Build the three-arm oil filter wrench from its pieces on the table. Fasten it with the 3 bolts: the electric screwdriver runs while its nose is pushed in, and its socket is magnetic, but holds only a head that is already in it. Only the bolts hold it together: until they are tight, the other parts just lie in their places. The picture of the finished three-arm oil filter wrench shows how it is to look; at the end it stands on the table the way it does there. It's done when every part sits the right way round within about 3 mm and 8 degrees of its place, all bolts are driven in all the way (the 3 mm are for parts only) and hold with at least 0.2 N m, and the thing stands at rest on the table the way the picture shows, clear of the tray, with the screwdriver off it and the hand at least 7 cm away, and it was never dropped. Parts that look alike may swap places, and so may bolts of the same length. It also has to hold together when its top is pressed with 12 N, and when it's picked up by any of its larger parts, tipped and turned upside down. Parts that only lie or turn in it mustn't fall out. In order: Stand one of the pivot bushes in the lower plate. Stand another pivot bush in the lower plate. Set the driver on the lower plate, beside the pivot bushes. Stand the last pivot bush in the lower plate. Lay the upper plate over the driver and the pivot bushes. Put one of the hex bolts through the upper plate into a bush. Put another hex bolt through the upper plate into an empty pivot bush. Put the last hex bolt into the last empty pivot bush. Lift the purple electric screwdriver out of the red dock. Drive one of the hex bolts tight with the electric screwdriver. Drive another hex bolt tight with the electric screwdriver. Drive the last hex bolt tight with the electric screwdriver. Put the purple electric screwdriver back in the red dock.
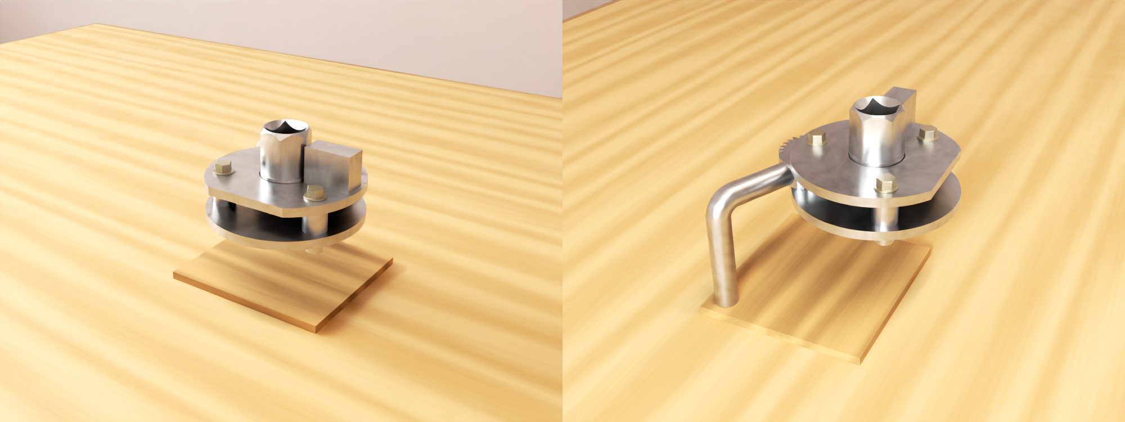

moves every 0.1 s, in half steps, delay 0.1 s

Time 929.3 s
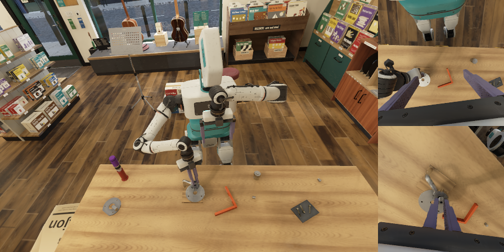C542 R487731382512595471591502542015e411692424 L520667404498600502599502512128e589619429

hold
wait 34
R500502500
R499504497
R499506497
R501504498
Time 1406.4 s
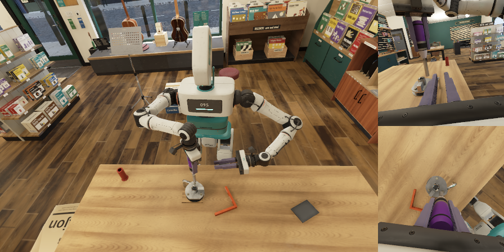C542 R487696383501600497458503590037e425641425 L516714399401510496496499600019e635691452

R499516502
hold
hold
hold
hold
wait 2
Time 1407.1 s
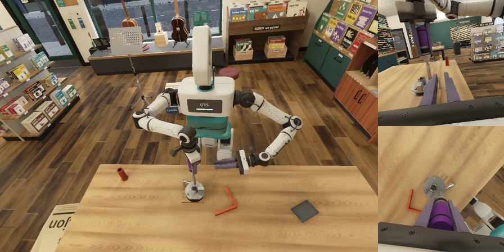C542 R487699384500600497458503591037e425642425 L516714399401510496496498600019e635691452

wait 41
R498500499501500498500
R495506496503500497500
R492508493504500495500
R491506495502500494500
R494506498502500494500
R496506501
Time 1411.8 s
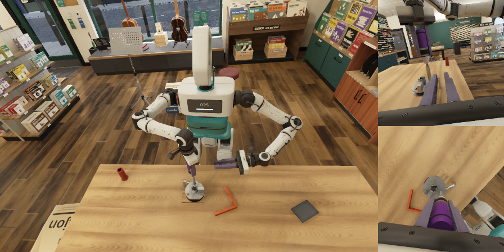C542 R486701383505600499458503591037e422645426 L516714399401510496496498600019e635691452

hold
R501502503
R505504504
R506504500
R506502500
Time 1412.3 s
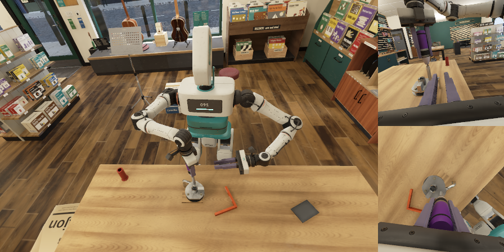C542 R486702383505600500458503591037e422645426 L516714399401510496496499600019e635691452

R503502503
hold
R502500501500500500500
R503500499499500502500
R502500501499500504500
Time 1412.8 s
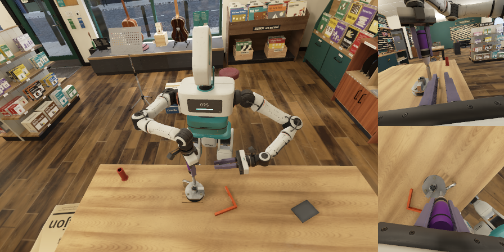C542 R486702383504600499458502591037e423645425 L516714399401510496496499600019e635691452

R501500503499500504500
R503500503496500505500
hold
R501500498499500502500
hold
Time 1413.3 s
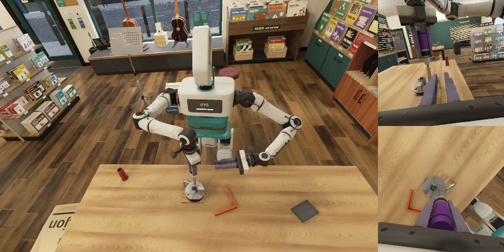C542 R487702384501600497458503590037e424644425 L516714399401510496496498600019e635691452

R500496500
hold
hold
hold
R500504500
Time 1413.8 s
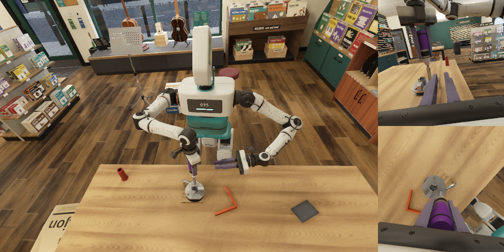C542 R487702384501600498458502591037e424644425 L516714399401510496496498600019e635691452

R500512500
R498518499
R498522499
R498520499
hold
